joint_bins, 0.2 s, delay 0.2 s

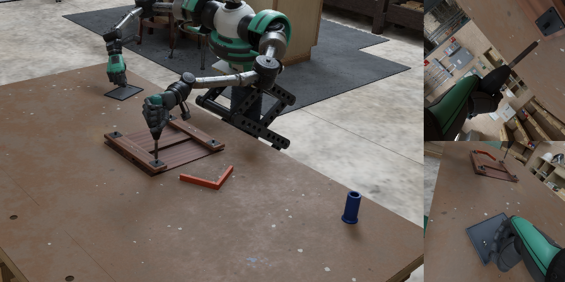R joints 86 75 -82 109 108 -53 -23, 484 -225 774, -20 11 -97, 62 78 -4, 0, tips 18 37 106, 18 58 108, 6 44 74, -10 40 66, -21 39 59. L joints 92 43 -69 57 13 -35 -32, 828 466 963, 56 83 -10, -80 56 21, 0, tips 37 -65 102, 20 -35 72, 5 -34 71, -9 -29 69, -21 -28 68. Torso joints 143. Base. Camera 1723 1672 1714, -60 -65 -47, -75 66 5

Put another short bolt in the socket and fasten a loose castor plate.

128 128 128 128 128 128 128 1 128 128 128 128 128 128 128 128 128 128 128 128 128 128 128 128 128 128 128 128 128 128 0 128 128 128 128 128 128 128 128 128 128 128 128 128 128 128 128 128 128 128
